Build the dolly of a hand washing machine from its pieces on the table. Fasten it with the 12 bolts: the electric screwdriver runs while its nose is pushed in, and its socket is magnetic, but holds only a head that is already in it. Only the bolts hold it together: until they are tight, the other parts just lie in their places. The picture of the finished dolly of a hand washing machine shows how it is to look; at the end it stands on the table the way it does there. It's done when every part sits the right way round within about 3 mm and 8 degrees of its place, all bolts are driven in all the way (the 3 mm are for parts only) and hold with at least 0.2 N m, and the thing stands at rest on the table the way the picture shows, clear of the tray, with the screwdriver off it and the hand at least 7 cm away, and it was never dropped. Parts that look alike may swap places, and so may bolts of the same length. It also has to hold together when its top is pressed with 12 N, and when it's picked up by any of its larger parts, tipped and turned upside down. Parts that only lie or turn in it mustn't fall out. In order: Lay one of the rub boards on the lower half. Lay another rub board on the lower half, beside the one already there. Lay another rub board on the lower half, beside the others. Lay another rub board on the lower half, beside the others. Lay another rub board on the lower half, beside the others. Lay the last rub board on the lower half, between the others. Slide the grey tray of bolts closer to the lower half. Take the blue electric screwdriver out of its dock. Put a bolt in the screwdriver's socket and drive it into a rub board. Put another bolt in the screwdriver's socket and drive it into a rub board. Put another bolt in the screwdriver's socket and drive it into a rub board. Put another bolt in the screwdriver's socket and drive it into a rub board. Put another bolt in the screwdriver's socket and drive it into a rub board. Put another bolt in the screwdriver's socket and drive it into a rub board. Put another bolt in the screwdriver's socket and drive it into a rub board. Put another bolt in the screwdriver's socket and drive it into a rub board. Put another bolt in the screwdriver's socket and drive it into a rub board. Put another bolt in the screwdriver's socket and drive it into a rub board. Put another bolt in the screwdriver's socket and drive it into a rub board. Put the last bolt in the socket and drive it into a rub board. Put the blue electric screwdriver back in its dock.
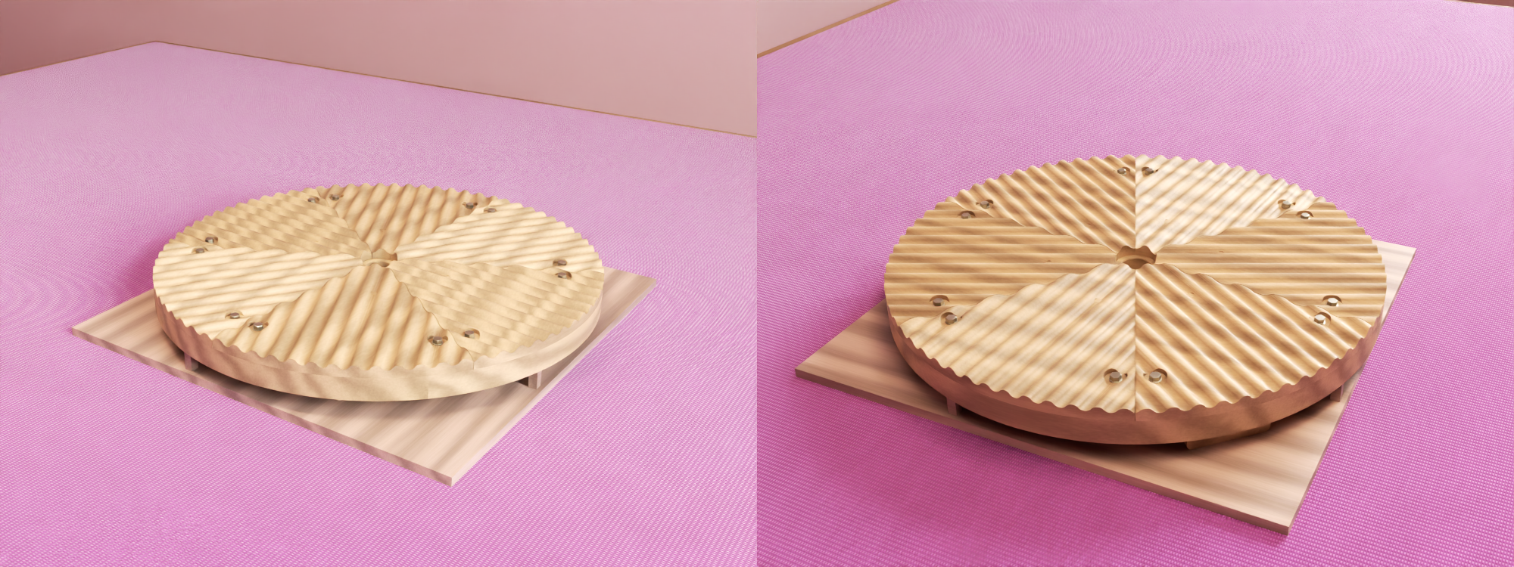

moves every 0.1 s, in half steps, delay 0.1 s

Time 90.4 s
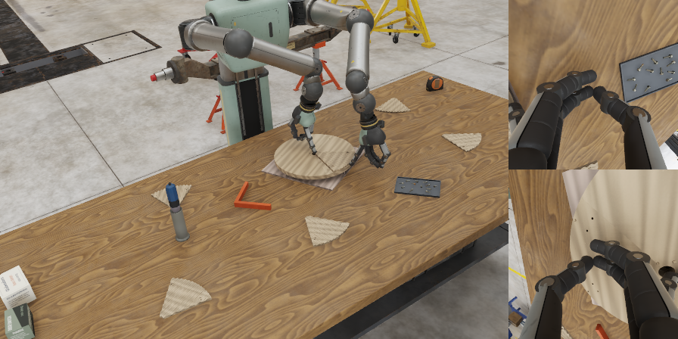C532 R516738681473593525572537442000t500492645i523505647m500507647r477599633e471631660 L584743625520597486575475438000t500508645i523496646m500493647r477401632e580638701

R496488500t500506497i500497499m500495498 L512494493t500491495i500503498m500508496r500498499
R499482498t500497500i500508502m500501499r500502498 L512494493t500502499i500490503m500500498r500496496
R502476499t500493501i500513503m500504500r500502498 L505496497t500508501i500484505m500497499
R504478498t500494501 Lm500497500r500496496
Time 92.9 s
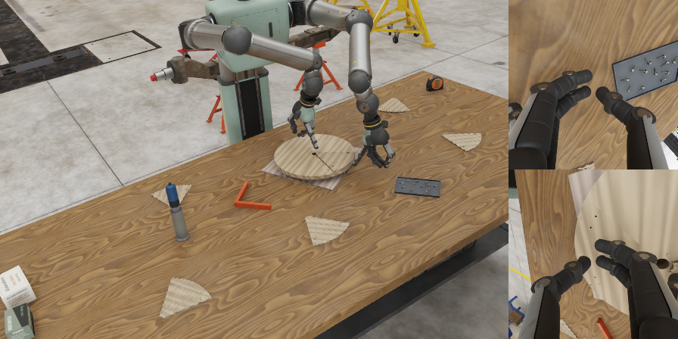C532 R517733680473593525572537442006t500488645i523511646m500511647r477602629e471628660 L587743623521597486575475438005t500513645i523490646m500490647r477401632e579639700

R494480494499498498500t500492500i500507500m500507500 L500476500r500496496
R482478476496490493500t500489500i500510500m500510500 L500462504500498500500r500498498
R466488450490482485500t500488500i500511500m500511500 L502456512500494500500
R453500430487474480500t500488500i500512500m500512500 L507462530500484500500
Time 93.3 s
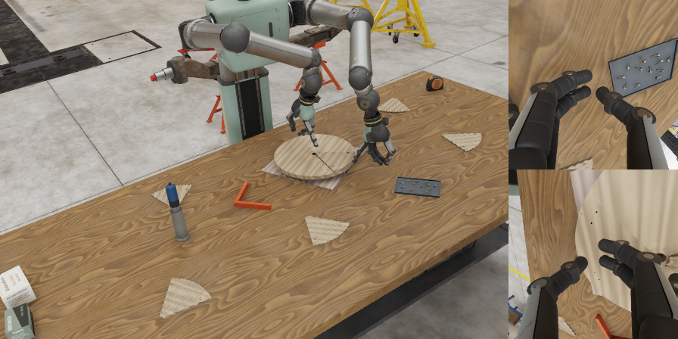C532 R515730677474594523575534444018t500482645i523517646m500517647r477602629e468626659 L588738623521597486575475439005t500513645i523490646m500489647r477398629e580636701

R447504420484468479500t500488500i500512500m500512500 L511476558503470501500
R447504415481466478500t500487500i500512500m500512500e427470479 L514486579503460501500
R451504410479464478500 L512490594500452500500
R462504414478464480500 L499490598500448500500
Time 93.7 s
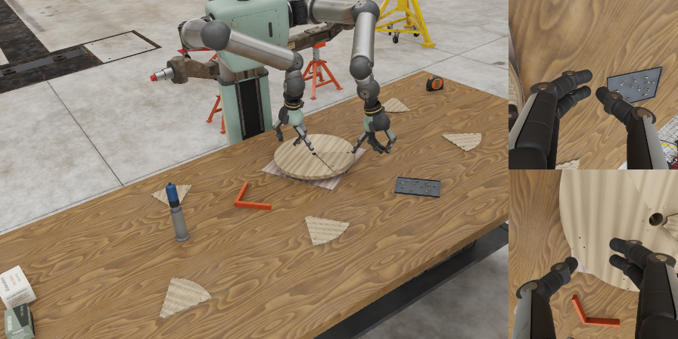C532 R505731660486599507590516460045t500468645i523531647m500531647r477602629e452619653 L590733634523597491586476455005t500513645i523490646m500489647r477397629e588632707

R474506411476464481500 L480488597502446499500e529490528
R490506410474464482500 L460490586501450497500e506474511
R501508410473462485500m500501500e459522488 L441490580500454496500e487462498
R515508414473464488500e461546483 L429490575500458496500e475462488
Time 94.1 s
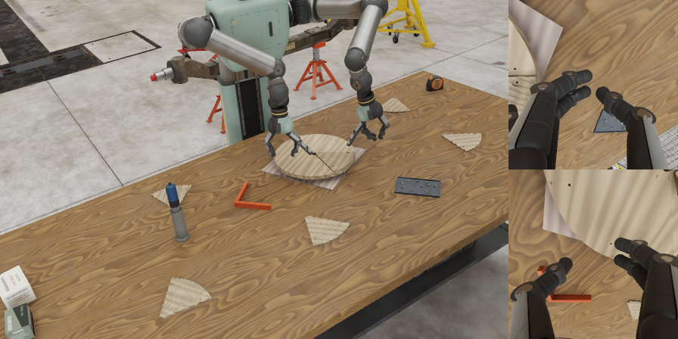C532 R500733639502599488599497485055t500463645i523535646m500535647r477602629e439616650 L587731655525597499596475491005t500513645i523490646m500489647r477397629e595628714

R527508412470464487500e468554483 L424492569503460496500e469466481
R535506417469466489500e482546487 L424494562503462496500e461468474
R535506426470470491500 L432494555500466496500
R531504440476476493500 L444494547500474496500e471488480
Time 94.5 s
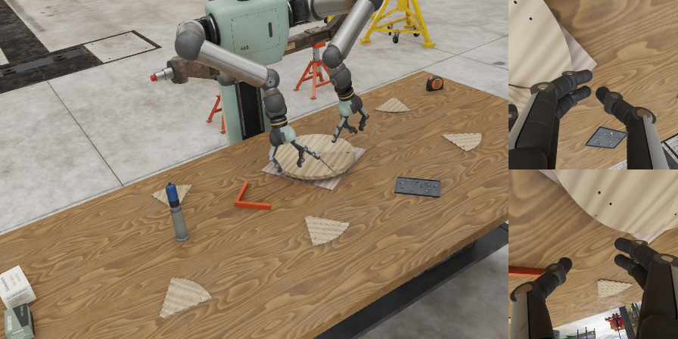C532 R506735620516594470598488514056t500463645i523535646m500536647r477602629e432626647 L571729670528596507594471520005t500513645i523490646m500489647r477397629e590620712

R522502461484484495500 L462496530501482497500e471482484
R514500479489490497500e499518498 L477496517500490500500e475482488
L490498508500496500500
hold
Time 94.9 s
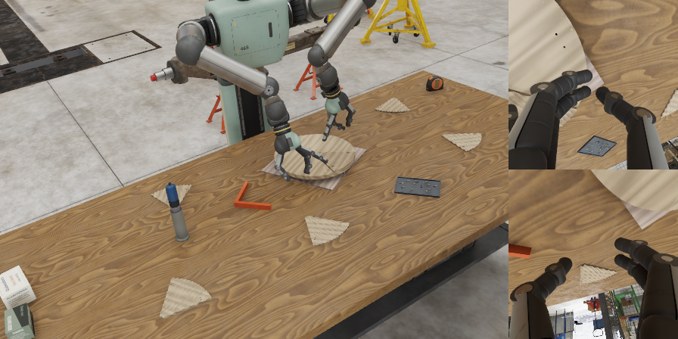C532 R511736610524589461595487529056t500463645i523535646m500536647r477602629e432629646 L562729677529595511589469534005t500513645i523490646m500489647r477397629e584616709

hold
hold
L499498503 B500498498
B499492488
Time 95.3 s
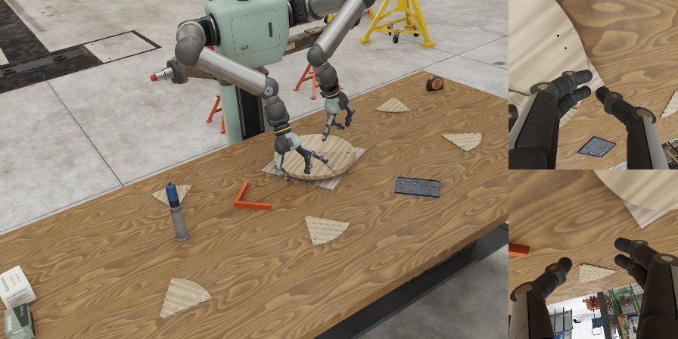C532 R511736609524588460595487529056t500463645i523535646m500536647r477602629e432630646 L562729677529595511589469534005t500513645i523490646m500489647r477397629e584616708

B498482473
B497471458
B496463446
B494457436
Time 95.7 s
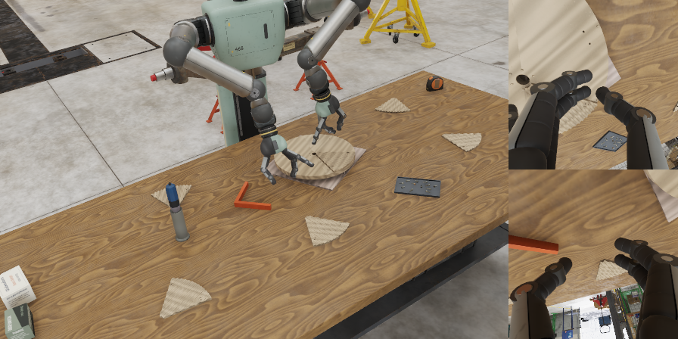C532 R493735606521589458597488522056t500463645i523535646m500536647r477602629e415630648 L549729669529595509591470527005t500513645i523490646m500489647r477397629e572616698

R496498502 B493454432
B493454432
B494456435
B495461442
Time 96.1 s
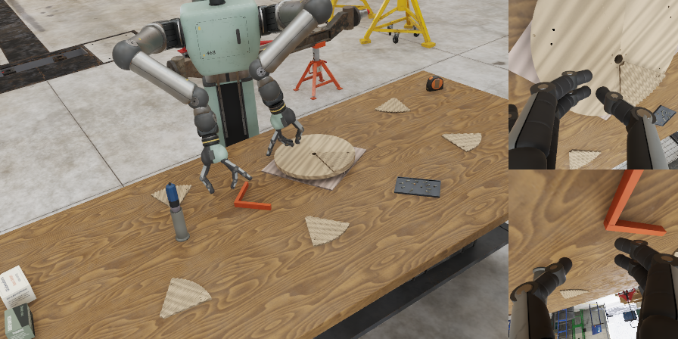C532 R439736601512588455599487502056t500463645i523535646m500536647r477602629e372629658 L506729652531595503595469508005t500513645i523490646m500489647r477397629e536615676

B496468451
B497478466
B499487480
hold
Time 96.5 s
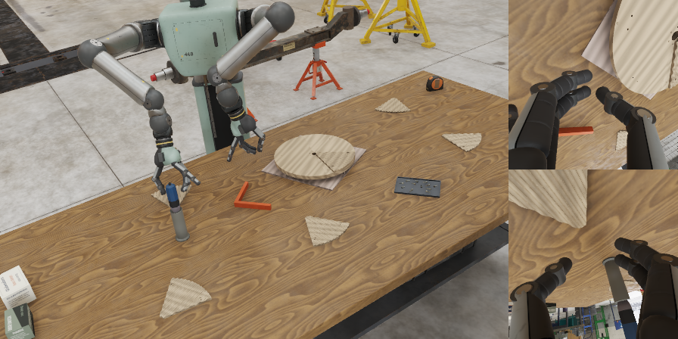C532 R400736605506588454598486487056t500463645i523535646m500536647r477602629e343630671 L474728645531595498595469494005t500513645i523490646m500489647r477397629e508616665

hold
hold
hold
hold
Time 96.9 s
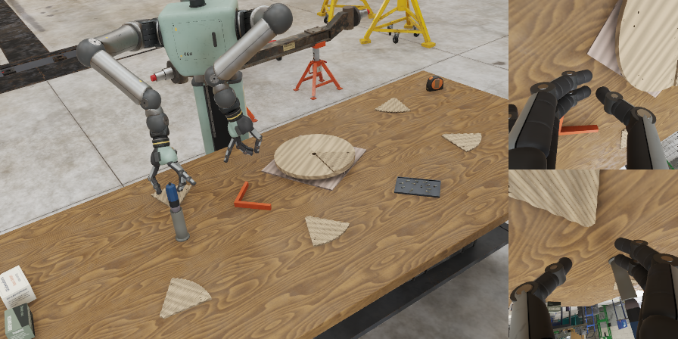C532 R399736605505589454598487486056t500463645i523535646m500536647r477602629e342630672 L473729645531595498595469493005t500513645i523490646m500489647r477397629e506616664

hold
hold
hold
hold
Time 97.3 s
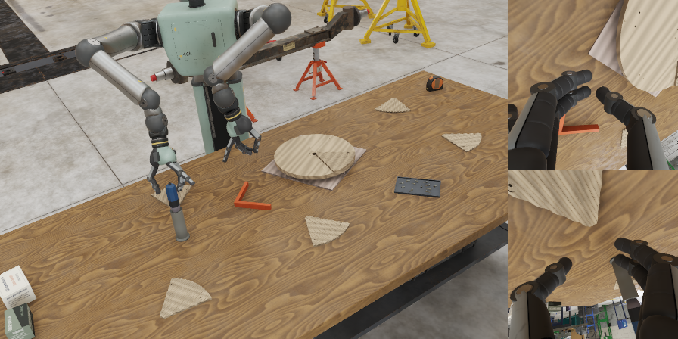C532 R398736605505588454598487486056t500463645i523535646m500536647r477602629e341630672 L472728645531595498595469493005t500513645i523490646m500489647r477397629e506616664

hold
hold
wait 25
R499502503
R499512503
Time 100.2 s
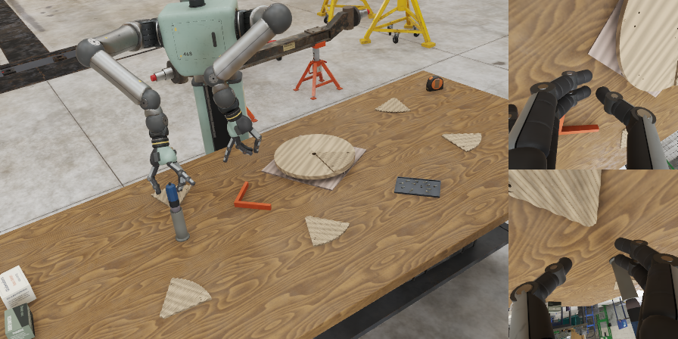C532 R398736605505588454598487486056t500463645i523535646m500536647r477602629e341630672 L472729645531595498595469493005t500513645i523490646m500489647r477397629e506616664

R498526501
R500540500
R500546500e502544495
R499542503e496548497 Le497502499
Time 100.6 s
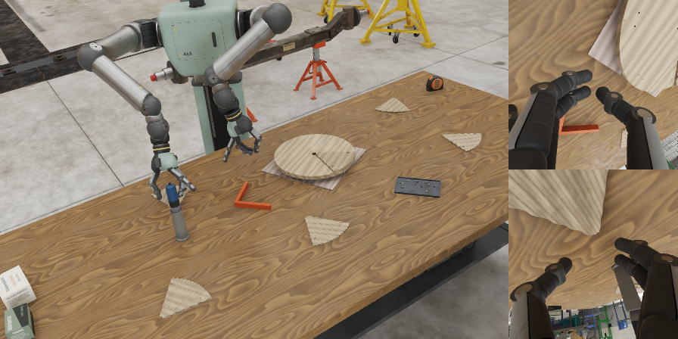C532 R398743605505589454598487486056t500463645i523535646m500536647r477602629e342634671 L472729645531595498595469493005t500513645i523490646m500489647r477397629e506616664

R497532504
R500524504
R503512501
R502516504
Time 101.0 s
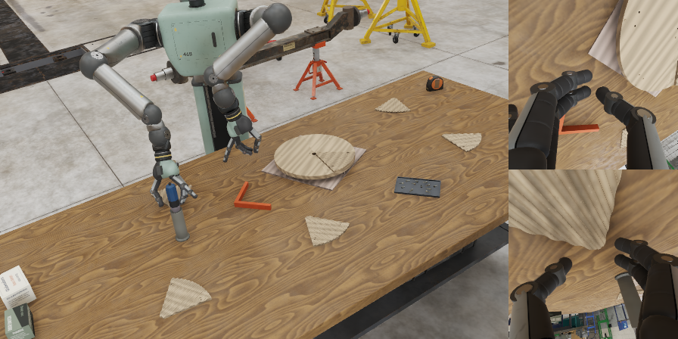C532 R397749605505588454598487486056t500463645i523535646m500536647r477602629e342641671 L472728645531595498595469493005t500513645i523490646m500489647r477397629e506615664

R499512503
hold
hold
hold
R501500502
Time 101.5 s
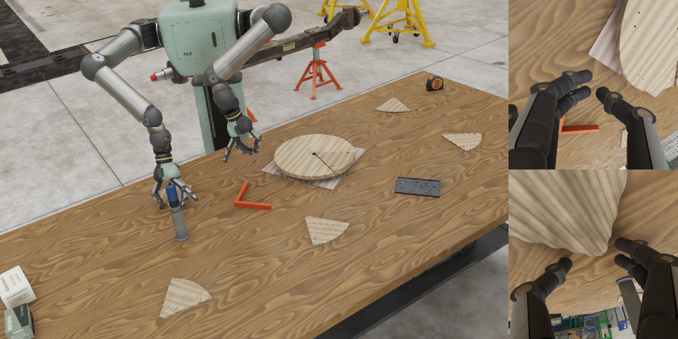C532 R397752605505588454598487486056t500463645i523536646m500536647r477602629e342643671 L472729645531595498595469493005t500513645i523490646m500489647r477397629e506616664

R500500504
R499500514
R498502530500496500500
R510502552503486501500
R522502570508474502500i500501501
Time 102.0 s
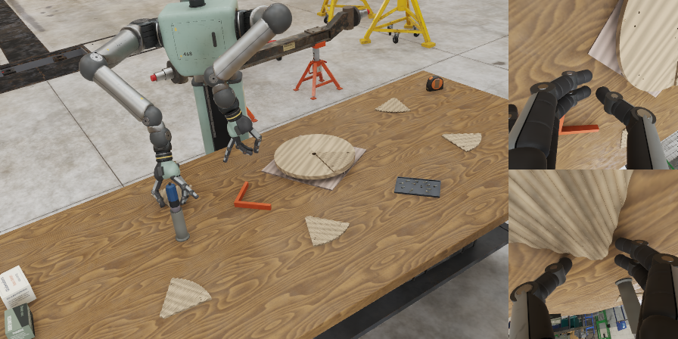C532 R398752609506588454598487489056t500463645i523536646m500536647r477602629e340642671 L472729645531595498595469493005t500513645i523490646m500489647r477397629e506616664

R531502577511464503500e495484503
R532502576512462505500 Le497502499
R525502566511468503500i500499500e490502503
R518500545507478501500e479520507
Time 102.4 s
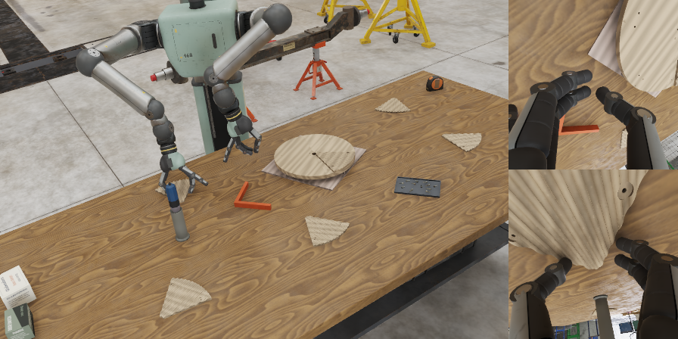C532 R404751624514592463599490513056t500462645i523537647m500536647r477602629e339638672 L472728645531595498595469493005t500513645i523490646m500489647r477397629e506616664

R506490528505488502500 L494502497500504500500
R501478511 L486500487500508500500
R498466505502500499500 L481504481501514502500
R498460508504504498500t500502500i500498499m500498500 L472502474499518503500
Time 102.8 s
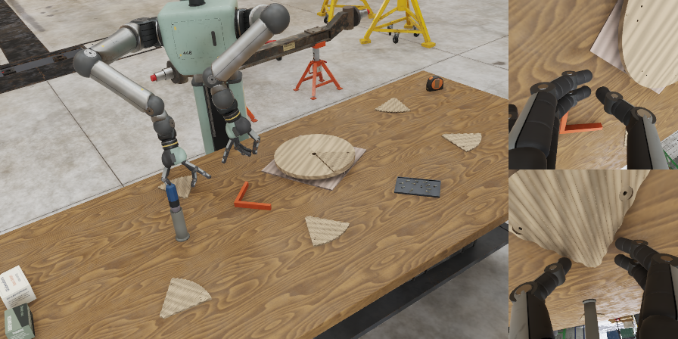C532 R405749629516593467598490520056t500462645i523536647m500536647r477602629e336639673 L471729643531595497595469489005t500513645i523490646m500489647r477397629e504615663

R491468521509514500500t500505500i500494499m500495500 L465506465499522503500
R483478536515524499500t500508500i500491500m500492500 L456508458501528502500
R475484550521532500500t500511500i500489500m500489500 L454508454501530502500
R470490562526538502500t500512500i500489500m500488500 L454508452498530501500
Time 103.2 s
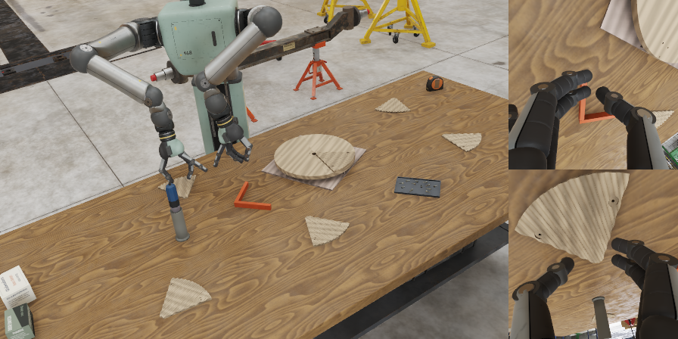C532 R402743635513595473599488506046t500467645i523530647m500530647r477602629e333635675 L462731634528596492591471472005t500513645i523490646m500489647r477397629e497617662

R468492567527542503500t500512500i500488500m500488500 L454508452498532501500
R468492567526544506500t500512500i500488500m500488500e501492502 L454508452498532501500
R468490567525544509500t500512500i500489500m500489500 L454508452498532501500
R467490568525546512500t500505500i500495500m500495500 L454506450497532499500e463526495
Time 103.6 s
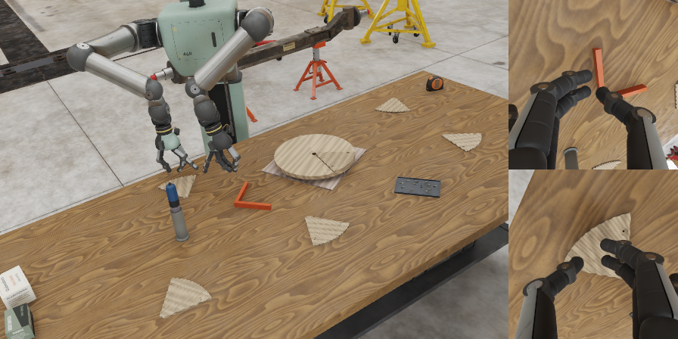C532 R395741649504599489596493473019t500480645i523516647m500516647r477602629e331634676 L452733623525596486582471451005t500513645i523490646m500489647r477397629e488620661

R466488567523546513500t500505500i500496500m500496500 L454506450497530499500
R467492568524546514500t500503499i500498499m500497499 L455510452497530499500
R467494566522544515500t500508497i500494498m500493498r500496503e504498498 L455508456497530499500e463532500
R467490566519544517500t500513495i500490496m500489496r500494505e510480497 L456508458497528499500
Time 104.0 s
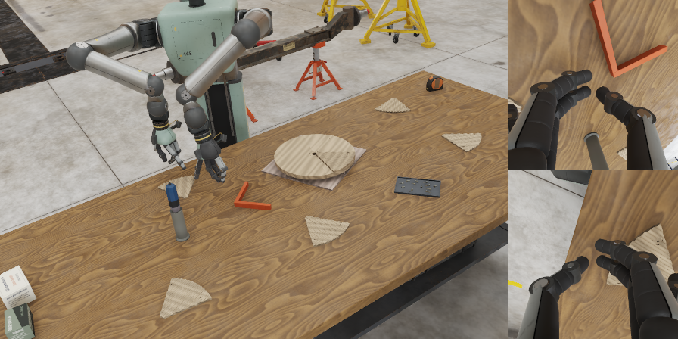C532 R387739664493600507581510442008t500486645i523511646m500511646r477602629e330633676 L441735611522595479568470433005t500513645i523490646m500489647r477397629e479624660

R471490559517540518500t500512495i500490496r500494505 L466506466497524499500e467526502
R475492555514536517500t500497502i500504502m500504502r500503497e510486497 L471504472496520497500
R482496542512526514500m500505502e514482497 L481504481497514499500
R489494526508516510500 L488498486497508499500e490516499
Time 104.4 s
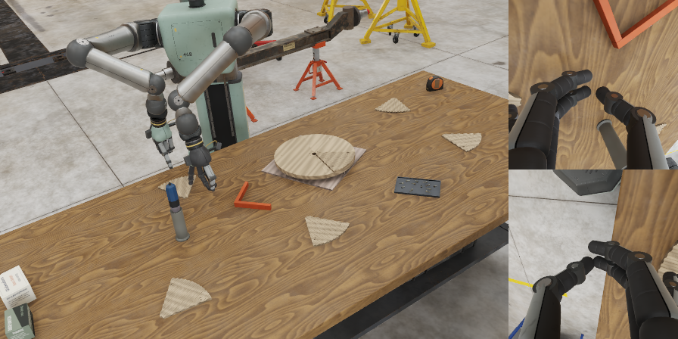C532 R381738677485597521559526424000t500491643i523506645m500508646r477599632e331630676 L434736604519595475556468423005t500513645i523490646m500489647r477397629e471630661

R494498515505508504500i500503501 L497502495498504501500
Rr500501500
hold
R503498501
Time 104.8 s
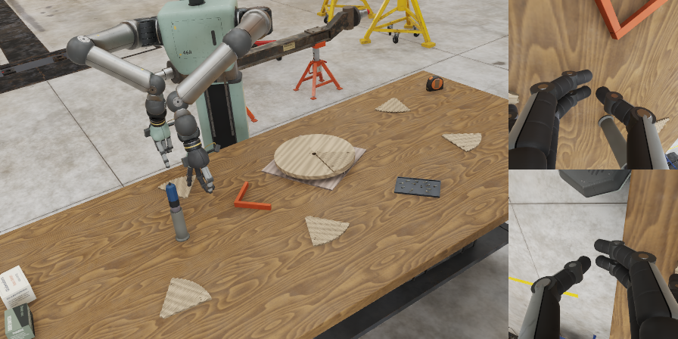C532 R379738679484595525554530421005t500488645i523511647m500511647r477603629e333628676 L433737602518595474554468422005t500513645i523490646m500489647r477397629e470631661

hold
hold
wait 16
R506502503498504501500 L496502497500504500500
R514510504498508501500 L491510491500508500500
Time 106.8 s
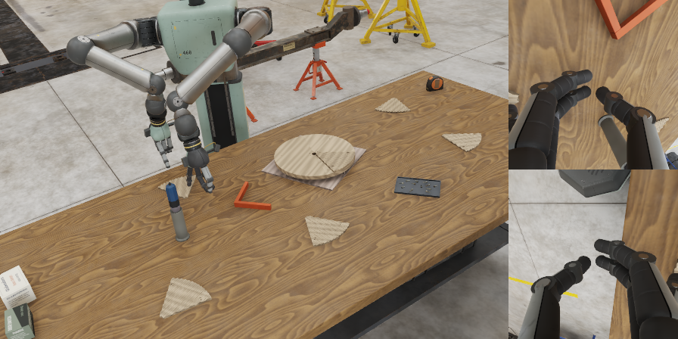C532 R380738679484595525554530421006t500488645i523511647m500511647r477602629e333628676 L433737602518595473554468422005t500513645i523490646m500489647r477397629e471631660

R525520504500516500500 L481518483500516500500e480532502
R535526506500522500500 L475526475500522500500
R535528506500520500500 L473530476498520501500e473546505
R528526505500518500500 L478526480498518501500e481548506
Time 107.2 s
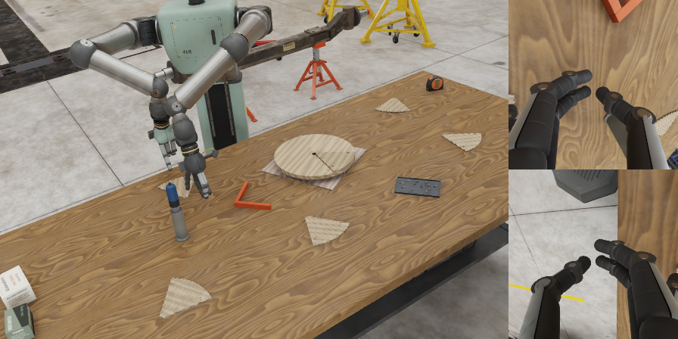C532 R385742679486596526545530416006t500488645i523511647m500511647r477602629e336632674 L428741598515595472545468416005t500513645i523490646m500489647r477397629e467636661

R520522503500512500500 L487520489498512501500
R511518503500506500500 L495518496500506500500
R505516504 L498516501
R503516501 L499514503e496522502
